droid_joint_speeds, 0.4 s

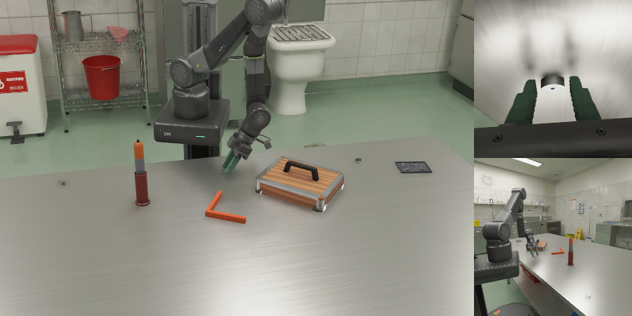R joints -61 56 119 -45 33 -6, 313 183 22, 18 -46 -87, 94 35 0, 37. Torso joints 474. Base. Camera 2076 449 1005, -88 -11 -47, -14 99 1

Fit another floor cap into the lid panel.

[0.01, 0.01, 0.00, -0.02, -0.01, 0.02, 0.66, 0.000, 0.000, 0.000, 0.000]
